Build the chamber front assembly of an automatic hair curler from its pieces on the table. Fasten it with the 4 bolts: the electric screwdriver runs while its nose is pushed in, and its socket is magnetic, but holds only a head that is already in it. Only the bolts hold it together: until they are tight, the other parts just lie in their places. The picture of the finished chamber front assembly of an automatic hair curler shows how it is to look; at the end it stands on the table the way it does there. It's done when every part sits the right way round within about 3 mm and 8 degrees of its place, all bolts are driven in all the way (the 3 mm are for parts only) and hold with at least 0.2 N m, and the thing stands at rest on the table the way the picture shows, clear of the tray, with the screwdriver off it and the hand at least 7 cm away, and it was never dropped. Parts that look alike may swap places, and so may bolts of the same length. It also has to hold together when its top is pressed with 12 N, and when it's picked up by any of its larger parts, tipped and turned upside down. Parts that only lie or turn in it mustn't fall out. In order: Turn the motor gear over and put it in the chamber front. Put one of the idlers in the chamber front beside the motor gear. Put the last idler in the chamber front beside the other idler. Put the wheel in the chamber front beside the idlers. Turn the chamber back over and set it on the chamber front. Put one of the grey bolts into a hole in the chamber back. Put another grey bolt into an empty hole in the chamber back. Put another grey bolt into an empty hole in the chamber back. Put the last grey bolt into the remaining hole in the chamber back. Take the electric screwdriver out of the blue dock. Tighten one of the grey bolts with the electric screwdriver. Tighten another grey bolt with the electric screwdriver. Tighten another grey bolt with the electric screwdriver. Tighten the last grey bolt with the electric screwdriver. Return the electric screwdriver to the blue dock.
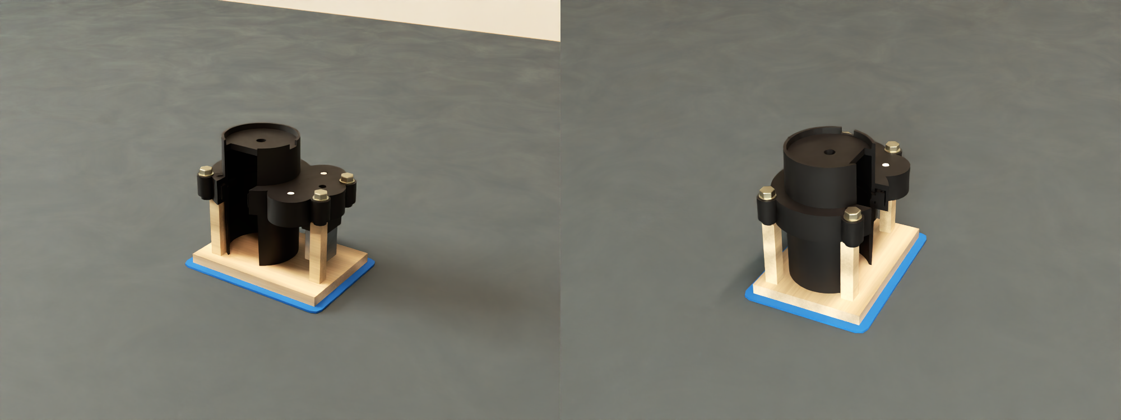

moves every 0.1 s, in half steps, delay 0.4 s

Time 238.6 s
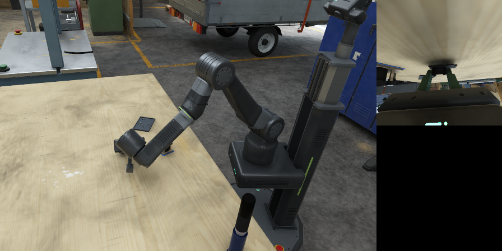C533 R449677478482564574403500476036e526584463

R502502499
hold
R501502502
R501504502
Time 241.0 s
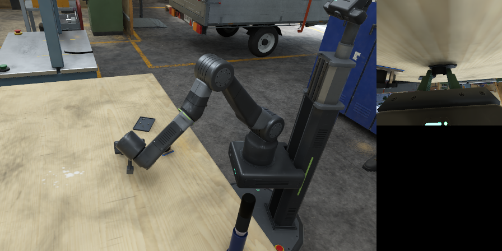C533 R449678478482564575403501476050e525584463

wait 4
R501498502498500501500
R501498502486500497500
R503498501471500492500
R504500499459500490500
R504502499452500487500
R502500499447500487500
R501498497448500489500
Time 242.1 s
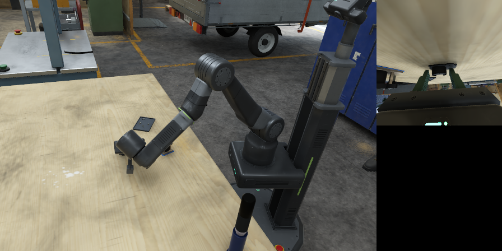C533 R449678478483569570403501476050e527582466

R503500497448500489500
R501502497450500488500
R501502497457500489500
R503504497467500492500
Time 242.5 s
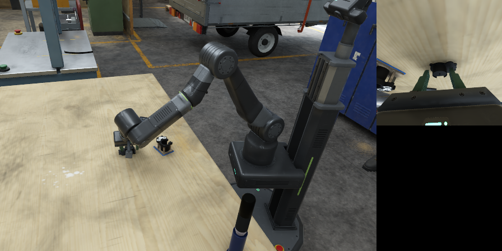C533 R449679478491591540403501476050e530575475

R502502499479500496500
hold
hold
hold
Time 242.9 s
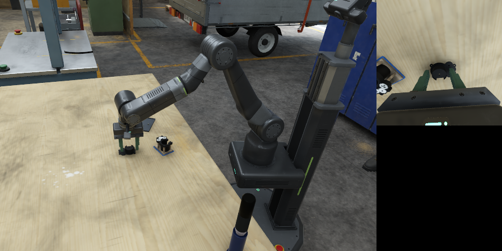C533 R449680477499600506403500475050e529573484

hold
hold
hold
hold
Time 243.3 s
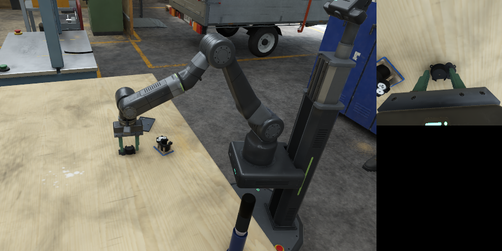C533 R449680477500600500403500475050e528573485

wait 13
R502498499500500500460
R502498499500500500460
R503500501500500500460
hold
R501498502500500500460
R500498500500500500490
R500498500500500500490
R503498501500500500490
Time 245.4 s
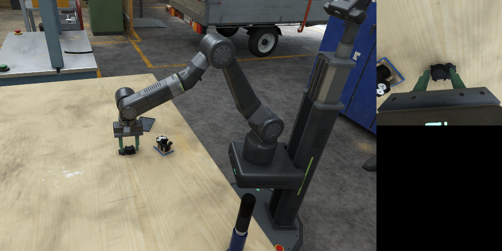C533 R450680477500600500403500475037e528573484

R503498501
hold
hold
hold
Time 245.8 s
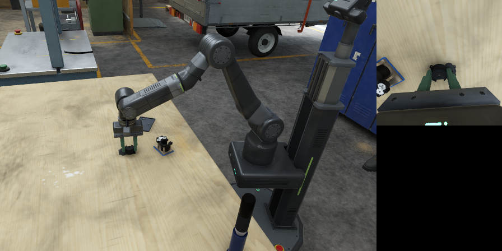C533 R450680477501600500403501475036e528573484

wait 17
R503496501
R505484502500504500500
R512468504500510500500
R532458509498528501500
R552458511498546501500
R567462510500558500500
R574468507502566499500
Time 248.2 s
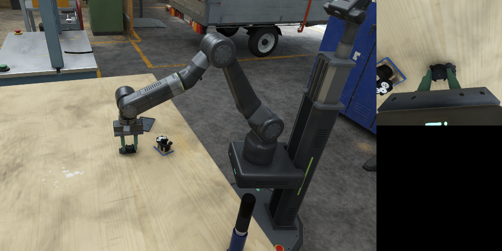C533 R451677477501600501402501479036e530572485

R575470509500568500500
R573468509499566498500
R572470508499566498500
R568476507500564500500
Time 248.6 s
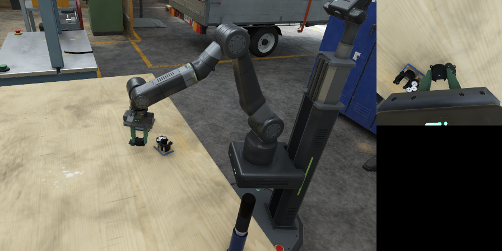C533 R464669479500600500402500522036e543563488

R555486508500552500500
R540498508499538498500
R524512505499522498500
R512520504500510500500
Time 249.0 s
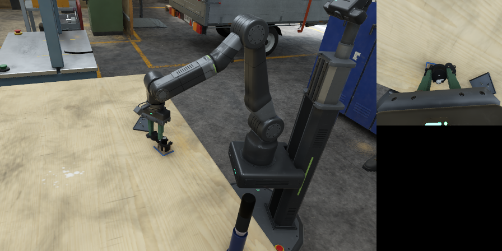C533 R480663481500600500425500566036e558556492

R505516502
hold
hold
hold
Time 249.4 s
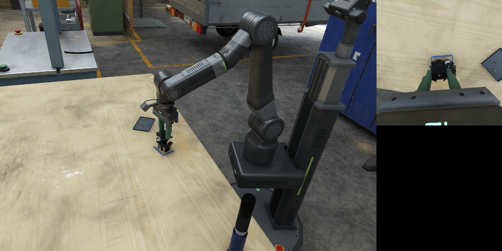C533 R486665482501600500440501580036e562554493

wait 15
R500502500
R499506498
R497506499
R500506500
R501506502
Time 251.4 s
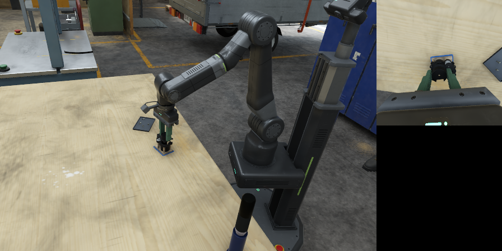C533 R486666482500600500440501580036e561555493

hold
R501502502
R503504501
R503504501
